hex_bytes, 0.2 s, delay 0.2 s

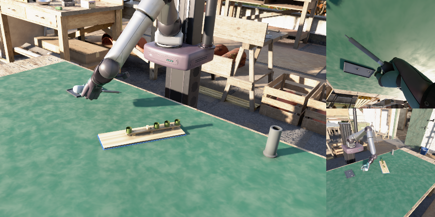R -305 528 1237, -60 14 79, -10 96 -25, 0, tips 35 65 102, 20 38 67, 5 37 67, -9 32 64, -22 31 61. Base. Camera 604, 2 44 90, 100 -5 0

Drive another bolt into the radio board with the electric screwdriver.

7B187869E68A6E9811FFF800800800800800800800800800800800800800800800800800800
